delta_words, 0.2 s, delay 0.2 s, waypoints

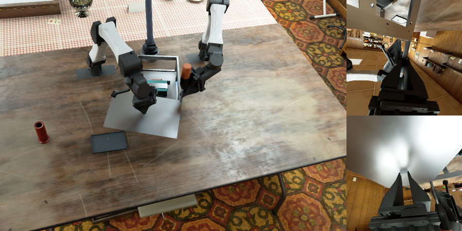R -20 1171 961, 49 87 -6, 11 0 99, 17. L 148 1146 1044, -79 27 -55, 58 1 -82, 11. Camera 2071, 7 78 63, 100 -9 0

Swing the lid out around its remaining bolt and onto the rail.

R left 2 up 1 near 3 tipnear 1 cw 1 open 15 L right 0 close 2
